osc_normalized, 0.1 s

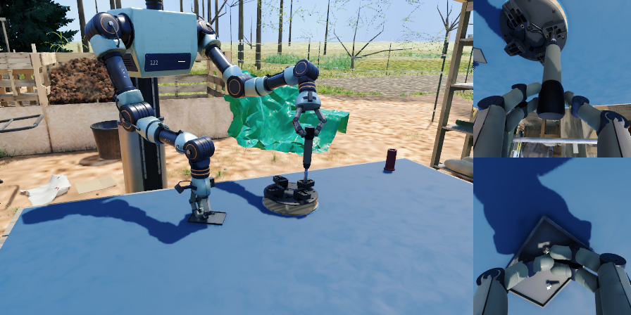R 521 -217 762, -1 0 -100, -94 35 1, 0, tips 0 -7 129, 12 5 130, -12 5 130. L 705 131 1012, 36 -42 -83, 76 66 -1, 26, tips 0 22 145, 12 -21 146, -12 -21 146. Base. Camera 1229 -867 1289, -62 72 -32, 76 65 0

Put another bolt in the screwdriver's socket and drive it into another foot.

[0.000, 0.000, 0.000, 0.000, 0.000, 0.000, 0.99, 0.000, 0.000, 0.000, 0.000, 0.000, 0.000, 0.000, 0.000, 0.000, 0.000, 0.000, 0.000, 0.000, 0.000, 0.000, 0.82, 0.000, 0.000, 0.000, 0.000, 0.000, 0.000, 0.000, 0.000, 0.000, 0.000, 0.000, 0.000]
